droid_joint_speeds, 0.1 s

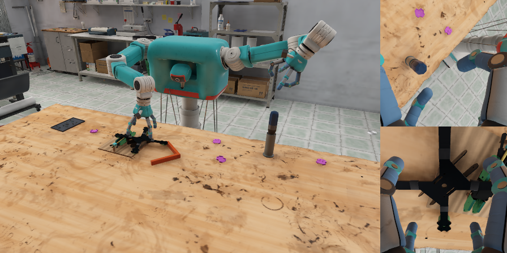R joints 89 13 -75 63 -98 91 1, 509 2 89, 4 -12 -99, -42 -90 9, 126, tips 0 -70 123, 69 0 123, 0 70 124, -69 0 123. L joints 45 105 -29 74 -42 109 -80, 351 538 341, 1 -56 -83, 16 -82 56, 48, tips 0 31 112, 96 0 108, 0 -31 111, -95 0 109. Torso joints 381. Base. Camera 1402 661 635, -81 -38 -44, -42 91 0

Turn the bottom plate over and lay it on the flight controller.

[-0.07, -0.06, -0.06, -0.10, -0.05, -0.08, -0.04, 0.00, 0.000, 0.000, 0.000, 0.000, 0.000, 0.000, 0.000, 0.000, 0.000, 0.000, 0.000, 0.000, -0.01, 0.00, -0.01, -0.02, 0.00, 0.01, -0.03, 0.62, 0.000, 0.000, 0.000, 0.000, 0.000, 0.000, 0.000, 0.000, 0.000, 0.000, 0.000, 0.000, 0.000, 0.000, 0.000, 0.00]
